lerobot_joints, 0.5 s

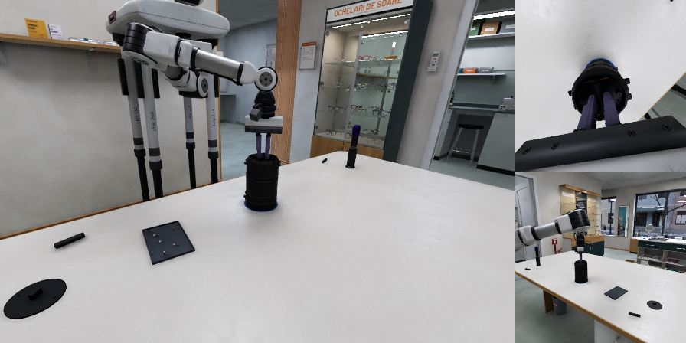R joints 55 108 -100 108 -75 75 96, 721 -15 172, 0 1 -100, -72 -70 -1, 13. Torso joints 651. Base. Camera 1261 -509 377, -71 62 -34, 65 76 3
{"j1.pos": 54.9, "j2.pos": 107.9, "j3.pos": -99.8, "j4.pos": 107.9, "j5.pos": -75.4, "j6.pos": 75.5, "j7.pos": 95.5, "grip.pos": 12, "t1.pos": 651.1, "forward.pos": 0.0, "left.pos": 0.0, "turn_left.pos": 0.0}

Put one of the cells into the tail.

{"j1.pos": 54.5, "j2.pos": 107.2, "j3.pos": -100.9, "j4.pos": 108.0, "j5.pos": -76.5, "j6.pos": 74.6, "j7.pos": 96.0, "grip.pos": 9, "t1.pos": 651.1, "forward.pos": 0.0, "left.pos": 0.0, "turn_left.pos": 0.0}
